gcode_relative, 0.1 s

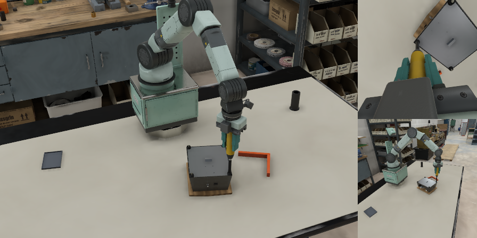R 526 72 225, -1 0 -100, -85 -53 1, 30. Camera 1723 -533 1198, -79 28 -54, 35 94 -3

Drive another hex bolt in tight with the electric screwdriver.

G91 G1 X-0.4 Y-0.2 Z0.9 A0.0 B0.0 C0.0 S0.3
